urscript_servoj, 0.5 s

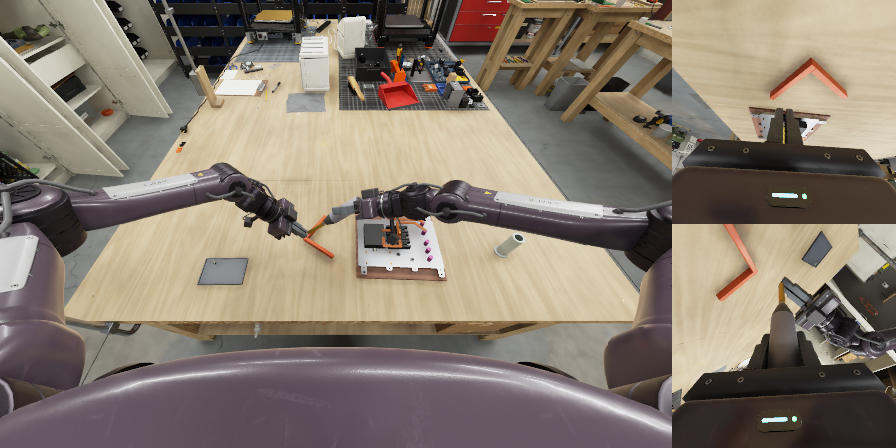R joints 79 52 -106 106 -11 10 108, 523 -15 231, 29 82 -49, -64 54 54, 36. L joints 79 43 -106 86 -43 18 45, 515 105 118, 0 -55 -83, 100 0 -1, 3. Torso joints 785. Base. Head 0 55. Camera 129 0 725, 57 0 -82, 0 -100 0
servoj([1.3786, 0.9133, -1.8421, 1.8414, -0.1956, 0.1672, 1.8766]) # right
rq_move(172) # right
servoj([1.3860, 0.7563, -1.8436, 1.5059, -0.7562, 0.3177, 0.7932]) # left
rq_move(249) # left
set_torso([0.785])
set_base([0.000, 0.000, 0.0000])
set_head([-0.0016, 0.9590])

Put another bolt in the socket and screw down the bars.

servoj([1.3774, 0.9108, -1.8422, 1.8403, -0.1941, 0.1703, 1.8780]) # right
rq_move(255) # right
servoj([1.3848, 0.7668, -1.8399, 1.5228, -0.7497, 0.3128, 0.7873]) # left
rq_move(254) # left
set_base([0.000, 0.000, 0.0005])
